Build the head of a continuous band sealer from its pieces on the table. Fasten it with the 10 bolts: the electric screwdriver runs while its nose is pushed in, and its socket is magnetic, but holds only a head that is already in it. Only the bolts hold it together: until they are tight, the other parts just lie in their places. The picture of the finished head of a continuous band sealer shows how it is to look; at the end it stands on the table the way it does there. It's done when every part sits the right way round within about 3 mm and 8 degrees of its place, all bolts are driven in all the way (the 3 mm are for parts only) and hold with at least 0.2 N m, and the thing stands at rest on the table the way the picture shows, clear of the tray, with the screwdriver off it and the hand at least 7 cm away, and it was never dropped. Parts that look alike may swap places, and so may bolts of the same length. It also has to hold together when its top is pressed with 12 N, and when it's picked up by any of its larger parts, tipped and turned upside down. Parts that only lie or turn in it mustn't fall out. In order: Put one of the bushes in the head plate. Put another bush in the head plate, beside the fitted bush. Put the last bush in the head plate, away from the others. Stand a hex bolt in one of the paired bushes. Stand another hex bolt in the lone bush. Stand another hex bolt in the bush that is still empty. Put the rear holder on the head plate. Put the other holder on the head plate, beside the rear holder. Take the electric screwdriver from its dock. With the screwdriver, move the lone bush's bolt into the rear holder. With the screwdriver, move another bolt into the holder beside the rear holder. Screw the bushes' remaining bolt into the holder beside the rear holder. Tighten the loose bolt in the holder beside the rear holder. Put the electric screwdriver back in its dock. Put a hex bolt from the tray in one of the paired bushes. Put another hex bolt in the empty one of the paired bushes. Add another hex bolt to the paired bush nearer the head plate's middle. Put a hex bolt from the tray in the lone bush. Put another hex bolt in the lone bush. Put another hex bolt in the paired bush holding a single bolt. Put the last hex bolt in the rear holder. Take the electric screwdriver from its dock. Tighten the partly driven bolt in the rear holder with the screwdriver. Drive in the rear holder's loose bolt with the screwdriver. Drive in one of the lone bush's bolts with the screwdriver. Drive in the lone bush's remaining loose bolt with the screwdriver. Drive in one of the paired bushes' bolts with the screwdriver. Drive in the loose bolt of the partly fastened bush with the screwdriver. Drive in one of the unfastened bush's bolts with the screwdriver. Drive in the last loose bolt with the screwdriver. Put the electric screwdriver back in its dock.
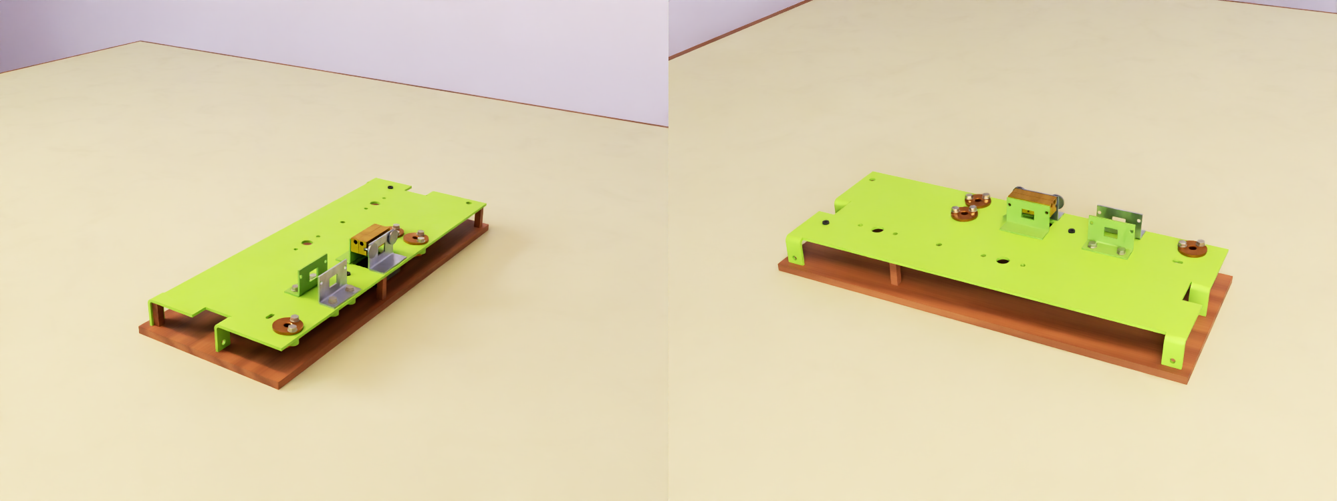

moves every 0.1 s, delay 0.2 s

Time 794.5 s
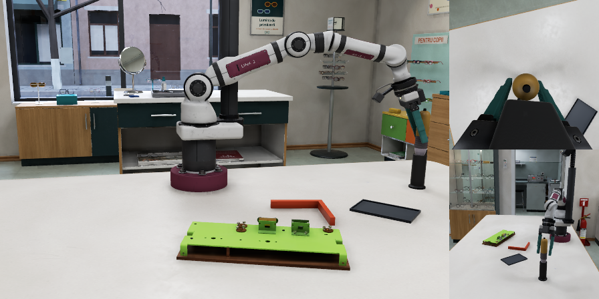C511 R645559578537593496488501401052

hold
hold
hold
hold
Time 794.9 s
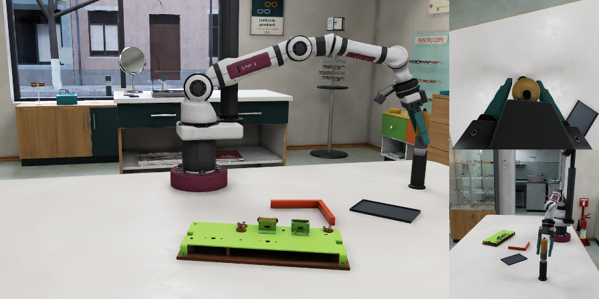C511 R646560578537593496488501401052

R500500500500501500460
R500500500500501500460
R500500500500500500460
R500500500500500500460
hold
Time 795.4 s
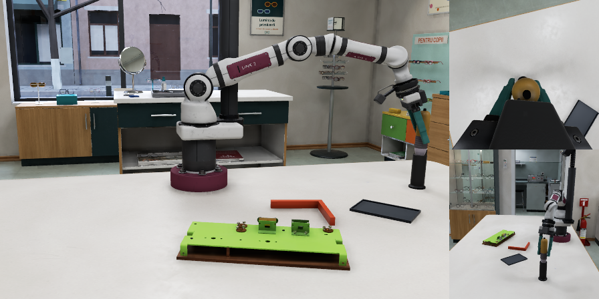C511 R646559578537593496487500401036

hold
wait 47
R500499500
R500498500
R500496501
